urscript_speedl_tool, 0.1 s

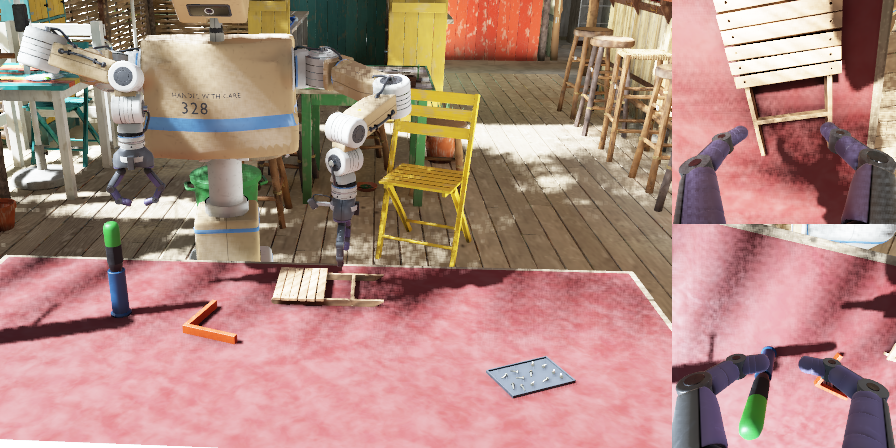R -470 604 1613, 0 100 -1, 100 0 10, 28, tips 0 -22 130, 0 22 130. L 21 716 1593, 0 100 0, 15 0 99, 79, tips 0 48 146, 0 -48 147. Base. Camera 828, 0 37 93, 100 0 0

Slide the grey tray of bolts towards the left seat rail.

speedl(in_tool([0.001, 0.009, -0.002, 0.00, 0.00, 0.00]), a=5) # right
rq_move(199) # right
set_thumb([0.000, 0.000, 0.000]) # right
set_index([0.000, 0.000, 0.000]) # right
speedl(in_tool([-0.007, 0.003, 0.002, 0.00, 0.00, 0.00]), a=5) # left
rq_move(94) # left
set_thumb([0.000, 0.000, 0.000]) # left
set_index([0.000, 0.000, 0.000]) # left
set_base([-0.031, 0.226, -0.31])
